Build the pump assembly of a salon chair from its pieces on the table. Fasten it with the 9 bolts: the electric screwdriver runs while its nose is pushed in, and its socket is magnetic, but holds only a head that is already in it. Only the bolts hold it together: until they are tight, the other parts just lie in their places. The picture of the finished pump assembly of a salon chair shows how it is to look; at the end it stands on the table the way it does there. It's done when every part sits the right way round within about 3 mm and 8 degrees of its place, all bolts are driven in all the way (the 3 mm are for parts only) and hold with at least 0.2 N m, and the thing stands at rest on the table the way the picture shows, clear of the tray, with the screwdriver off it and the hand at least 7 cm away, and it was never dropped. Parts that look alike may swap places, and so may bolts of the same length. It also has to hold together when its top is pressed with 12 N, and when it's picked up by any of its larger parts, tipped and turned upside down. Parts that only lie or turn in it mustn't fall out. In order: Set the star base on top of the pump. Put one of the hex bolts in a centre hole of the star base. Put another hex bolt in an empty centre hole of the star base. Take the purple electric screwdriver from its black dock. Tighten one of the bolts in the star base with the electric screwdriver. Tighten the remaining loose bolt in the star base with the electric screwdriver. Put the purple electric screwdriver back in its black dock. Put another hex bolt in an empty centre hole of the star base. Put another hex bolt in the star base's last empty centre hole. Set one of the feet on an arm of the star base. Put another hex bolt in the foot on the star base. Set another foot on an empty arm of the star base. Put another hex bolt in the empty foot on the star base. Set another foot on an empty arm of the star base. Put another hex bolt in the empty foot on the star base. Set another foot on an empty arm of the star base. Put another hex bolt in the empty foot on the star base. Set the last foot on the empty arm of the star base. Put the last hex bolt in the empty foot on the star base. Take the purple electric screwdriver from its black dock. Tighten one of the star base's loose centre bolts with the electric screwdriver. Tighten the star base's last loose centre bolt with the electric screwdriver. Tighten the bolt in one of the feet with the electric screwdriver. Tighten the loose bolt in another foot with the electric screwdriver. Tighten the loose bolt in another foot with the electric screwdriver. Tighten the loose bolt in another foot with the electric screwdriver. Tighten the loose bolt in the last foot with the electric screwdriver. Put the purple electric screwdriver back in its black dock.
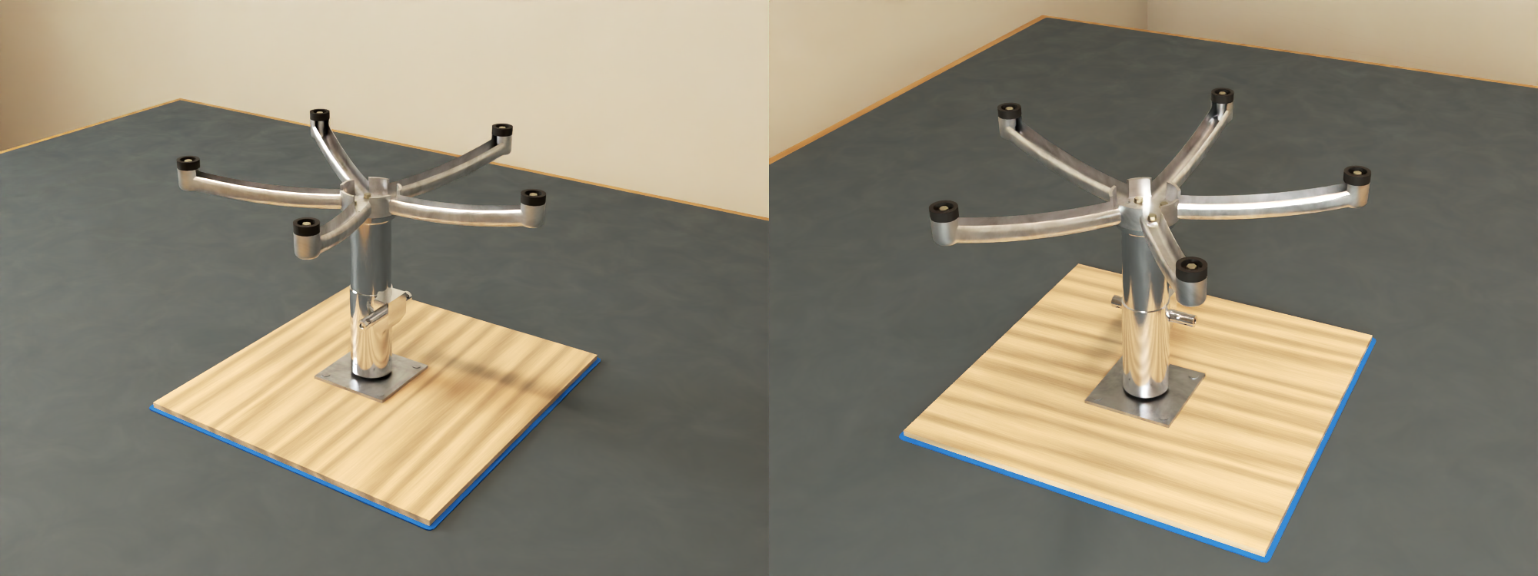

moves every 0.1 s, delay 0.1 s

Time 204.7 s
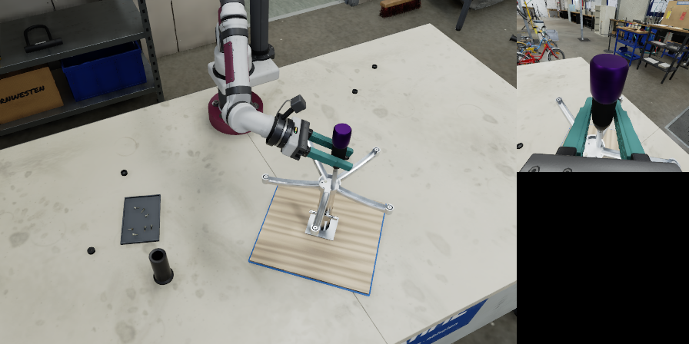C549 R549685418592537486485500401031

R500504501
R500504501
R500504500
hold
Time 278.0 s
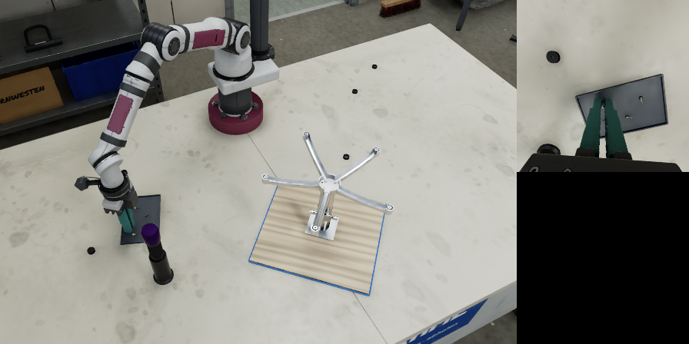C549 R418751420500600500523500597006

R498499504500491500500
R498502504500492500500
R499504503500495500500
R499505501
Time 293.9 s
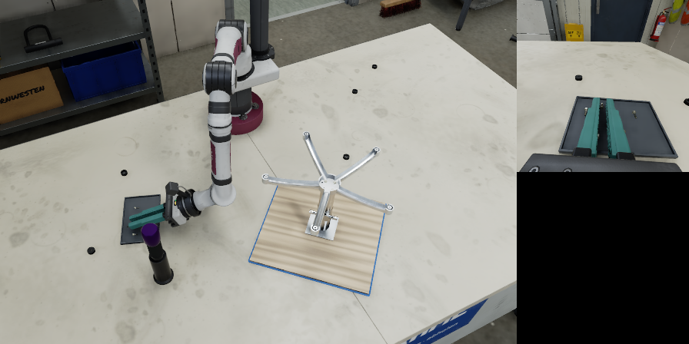C549 R419749421407537491490499600010

hold
R500502500
hold
hold
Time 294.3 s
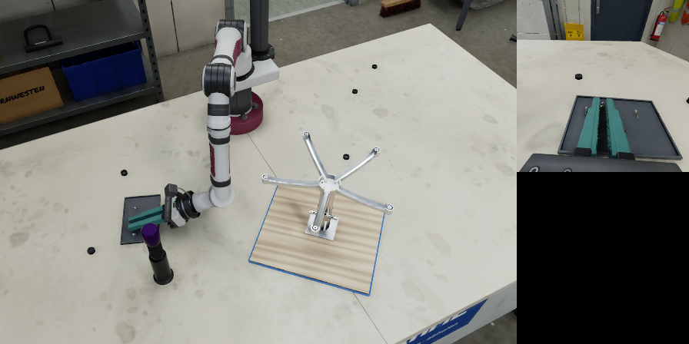C549 R419750421407537491490499600010

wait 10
R500500500500500500496
hold
hold
R500500500500500500497
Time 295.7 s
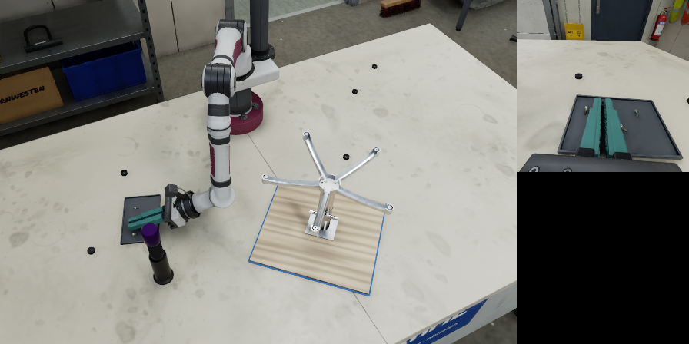C549 R419750421407537491490499600005

hold
hold
R500500500500500500504
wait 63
R500499500
R501497500
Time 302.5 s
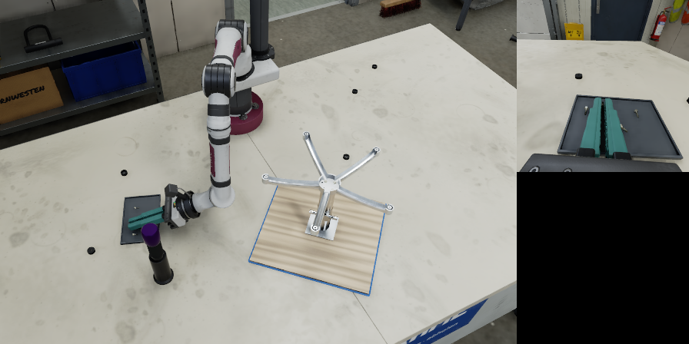C549 R419750421407537491490499600005

R502493500
R504488500
R505481501500501500500
R506471502499502500500
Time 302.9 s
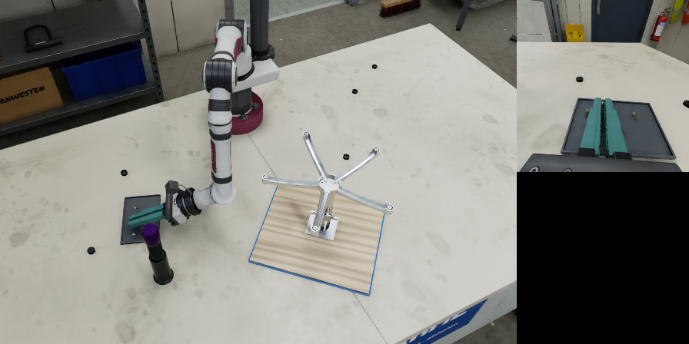C549 R420746421407537491490499600005

R506463501498503500500
R505457500498503500500
R507454500496505500500
R512455502494508499500
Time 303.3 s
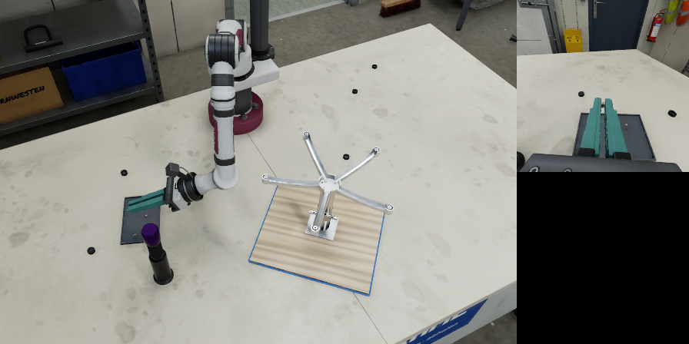C549 R422730421408538493493503600005

R520460503491512498500
R529467503488517497500
R536474503484521496500
R542479504482524496500
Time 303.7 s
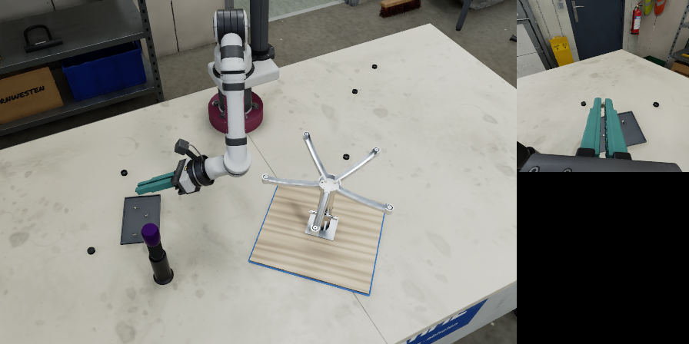C549 R432714422409541505513518598005

R545483504481526495500
R546487502480526495500
R547488500480526495500
R548488500480526494500
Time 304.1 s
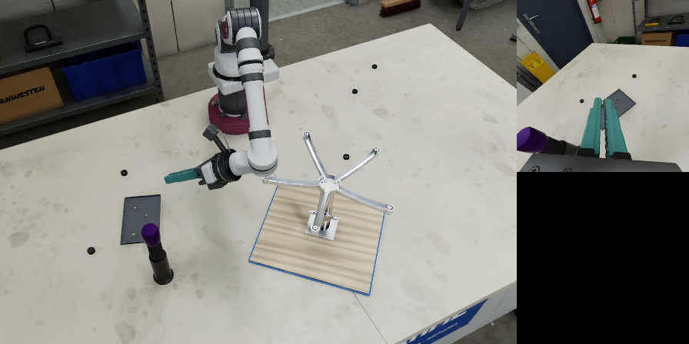C549 R451707423417551523547541578005

R548487501480526494500
R547488502480526494500
R548488502480526494500
R548488502480526494500
